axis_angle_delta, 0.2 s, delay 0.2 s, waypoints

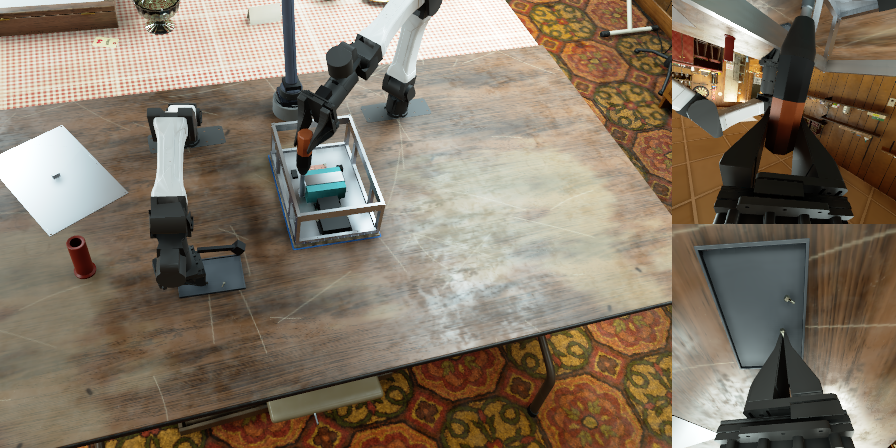R 530 -339 776, 0 4 -100, 100 9 0, 2. L 336 -62 959, 59 -73 -34, 78 63 0, 34. Camera 1401 -410 2071, -58 25 -78, 29 95 9

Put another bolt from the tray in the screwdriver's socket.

right position: -0.1 0.1 -0.1; rotation: -0.39 0.63 0.67 0.7; gripper: 0.0
left position: -0.1 0.0 0.3; rotation: 0.01 -0.51 -0.86 0.7; gripper: 2.4
